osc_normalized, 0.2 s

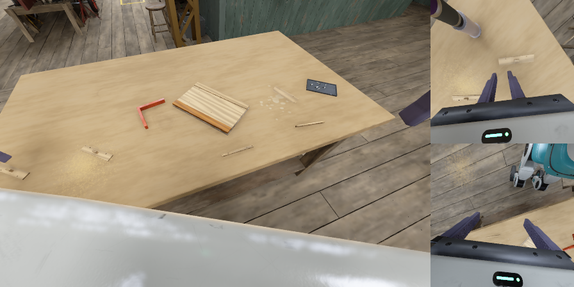R 321 -302 377, 0 0 -100, 0 100 0, 128. L 274 714 101, 0 -2 -100, 13 99 -2, 31. Base. Camera 140 10 527, 54 8 -84, 14 -99 0

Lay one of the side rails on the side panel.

[0.000, 0.000, 0.000, 0.000, 0.000, 0.000, -1.00, -0.056, 0.227, -0.069, 0.000, 0.000, 0.000, 0.52, 0.000, 0.000, 0.000]
